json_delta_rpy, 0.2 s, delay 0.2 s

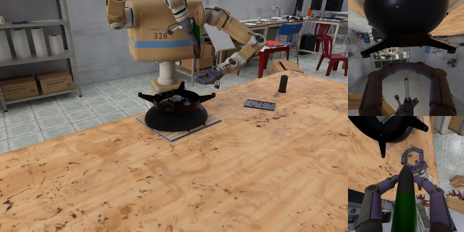R 421 21 305, 0 45 -89, -98 18 9, 27, tips 0 -22 146, 0 22 146. L 410 42 143, 41 -89 -17, 91 42 0, 0, tips 0 6 130, 0 -6 130. Base. Camera 1518 -424 542, -86 26 -43, 30 96 0

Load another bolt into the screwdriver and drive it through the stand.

{"right": {"position": {"x": -2.0, "y": 2.3, "z": -8.1}, "grip": 0.09}}
